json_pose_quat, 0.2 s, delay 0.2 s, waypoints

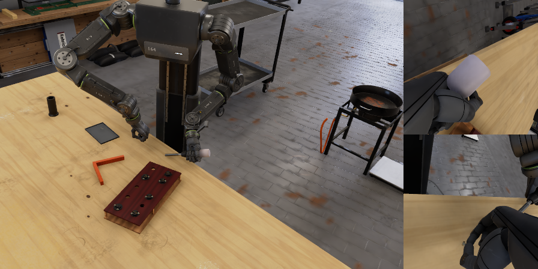R 268 -77 795, 1 -30 -95, -25 92 -30, 0, tips 15 33 90, 16 44 92, 6 37 58, -8 35 52, -18 34 47. L 363 202 824, 99 3 12, -9 -43 90, 0, tips 30 -55 86, 17 -31 59, 5 -29 59, -8 -26 55, -18 -25 53. Base. Camera 1541 431 1787, -81 -14 -57, -22 97 8
{"right": {"position": [0.268, -0.077, 0.795], "rotation": [0.012, 0.126, -0.980, 0.153], "gripper": 0.000, "thumb": [0.015, 0.033, 0.090], "index": [0.016, 0.044, 0.092], "middle": [0.006, 0.037, 0.058], "ring": [-0.008, 0.035, 0.052], "little": [-0.018, 0.034, 0.047]}, "left": {"position": [0.363, 0.202, 0.824], "rotation": [0.390, 0.556, 0.365, 0.637], "gripper": 0.000, "thumb": [0.030, -0.055, 0.086], "index": [0.017, -0.031, 0.059], "middle": [0.005, -0.029, 0.059], "ring": [-0.008, -0.026, 0.055], "little": [-0.018, -0.025, 0.053]}, "base": [0.000, 0.000, 0.000]}

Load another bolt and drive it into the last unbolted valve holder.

{"right": {"position": [0.274, -0.044, 0.798], "rotation": [0.021, -0.035, -0.994, 0.102], "thumb": [0.014, 0.034, 0.091], "index": [0.016, 0.042, 0.091], "ring": [-0.008, 0.035, 0.051], "little": [-0.018, 0.033, 0.047]}, "left": {"position": [0.362, 0.200, 0.823], "rotation": [0.386, 0.558, 0.363, 0.639], "thumb": [0.028, -0.058, 0.083], "index": [0.018, -0.039, 0.046], "middle": [0.005, -0.037, 0.048], "ring": [-0.008, -0.035, 0.042], "little": [-0.019, -0.033, 0.038]}, "base": [0.000, 0.000, 0.001]}
